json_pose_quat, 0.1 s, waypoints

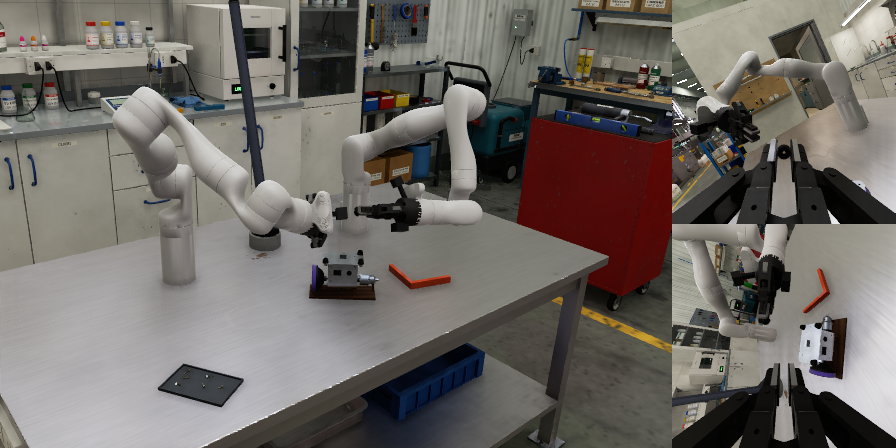R 472 -146 258, -40 82 -42, 46 -21 -86, 9. L 433 23 244, -31 -94 13, -86 22 -46, 14. Camera 1560 -1043 804, -71 61 -36, 64 77 4
{"right": {"position": [0.472, -0.146, 0.258], "rotation": [0.538, -0.778, -0.322, 0.034], "gripper": 0.009}, "left": {"position": [0.433, 0.023, 0.244], "rotation": [0.486, 0.249, -0.612, 0.572], "gripper": 0.014}}

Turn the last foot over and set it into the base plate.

{"right": {"position": [0.473, -0.169, 0.251], "rotation": [0.502, -0.805, -0.311, 0.048]}, "left": {"position": [0.425, 0.018, 0.240], "rotation": [0.472, 0.268, -0.645, 0.538], "gripper": 0.000}}
